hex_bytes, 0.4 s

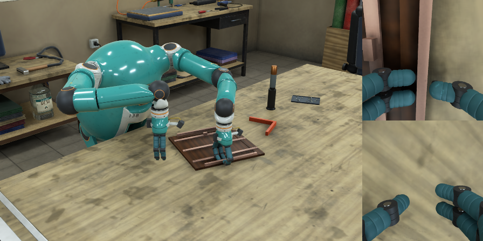R -79 693 1266, 0 100 0, -5 0 -100, 29, tips 0 -24 145, 12 22 147, -12 23 147. L 156 804 1388, 1 100 1, 38 1 -93, 13, tips 0 15 129, 12 -15 130, -12 -15 130. Base. Camera 813, 0 41 91, 100 1 0

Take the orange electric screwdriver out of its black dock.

800800800800800800C5E8008008008008008008008008007F67FF76F800800800DFB8008187FF8008008008007F47FB800800800
